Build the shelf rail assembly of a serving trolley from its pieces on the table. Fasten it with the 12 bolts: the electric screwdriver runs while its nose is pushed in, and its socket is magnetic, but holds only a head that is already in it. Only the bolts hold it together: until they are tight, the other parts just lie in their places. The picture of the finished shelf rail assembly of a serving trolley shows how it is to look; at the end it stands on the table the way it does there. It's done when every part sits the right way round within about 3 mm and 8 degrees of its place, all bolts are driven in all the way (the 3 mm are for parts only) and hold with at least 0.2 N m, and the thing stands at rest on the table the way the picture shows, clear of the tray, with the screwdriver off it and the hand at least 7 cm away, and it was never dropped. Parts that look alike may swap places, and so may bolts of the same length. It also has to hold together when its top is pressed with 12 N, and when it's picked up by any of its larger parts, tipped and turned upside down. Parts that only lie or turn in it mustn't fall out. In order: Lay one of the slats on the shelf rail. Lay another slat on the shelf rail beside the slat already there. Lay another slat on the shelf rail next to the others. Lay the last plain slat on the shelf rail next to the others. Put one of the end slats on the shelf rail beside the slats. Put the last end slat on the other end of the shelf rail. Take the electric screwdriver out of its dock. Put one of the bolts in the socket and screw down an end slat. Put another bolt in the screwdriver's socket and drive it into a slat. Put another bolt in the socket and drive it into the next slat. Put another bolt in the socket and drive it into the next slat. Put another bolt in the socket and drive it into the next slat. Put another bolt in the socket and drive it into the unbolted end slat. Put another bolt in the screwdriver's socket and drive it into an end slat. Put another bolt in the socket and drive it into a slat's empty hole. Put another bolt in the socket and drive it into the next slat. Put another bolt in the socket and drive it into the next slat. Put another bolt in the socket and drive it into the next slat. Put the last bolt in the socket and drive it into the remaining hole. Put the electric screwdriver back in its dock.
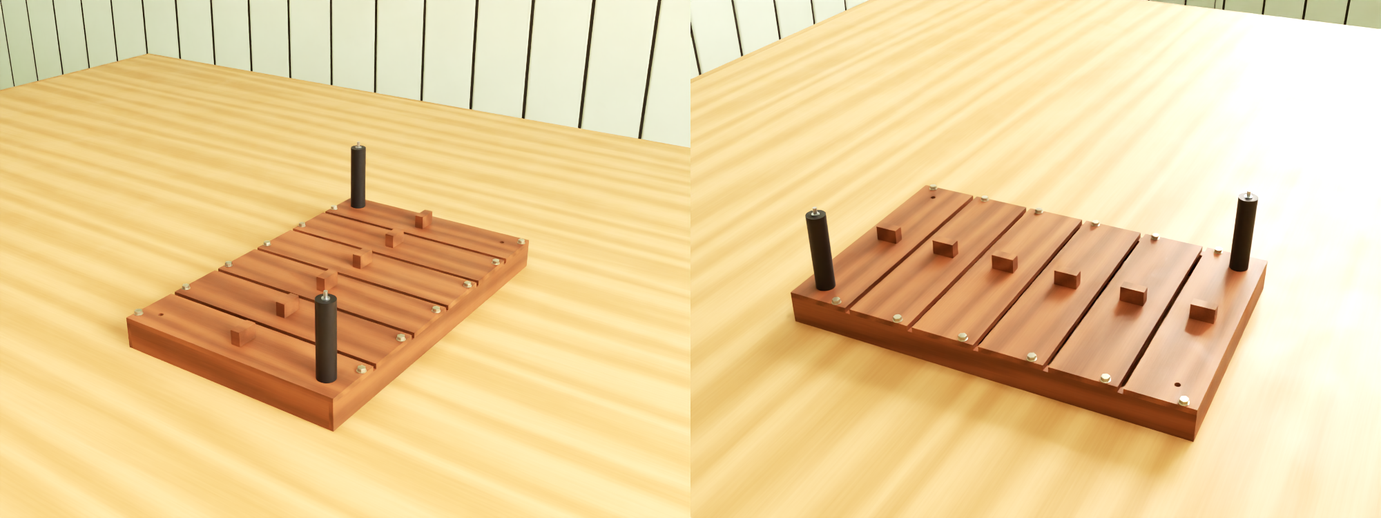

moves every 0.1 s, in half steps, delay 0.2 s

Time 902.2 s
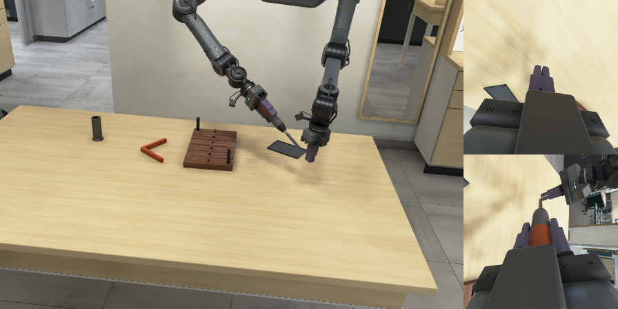C528 R551668638565550443516418445034e459585714 L583694606494599509416499446002e611618685

hold
R500500500
hold
hold
hold
hold
hold
hold
hold
hold
hold
R500498500
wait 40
R502500498
R503504494
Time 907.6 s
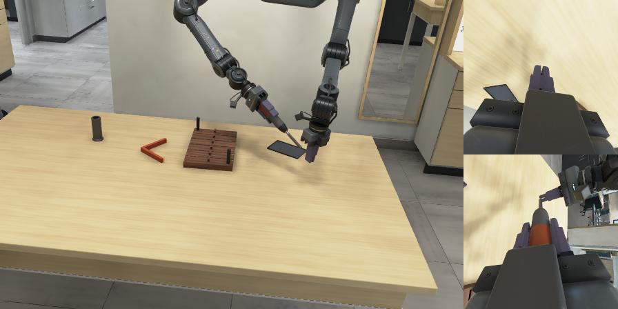C528 R551668638566549443515417446034e460586714 L583694606494599509416499446002e610618685

R509508489
R512510484
R512512480
R512512479e524506483
R510510483
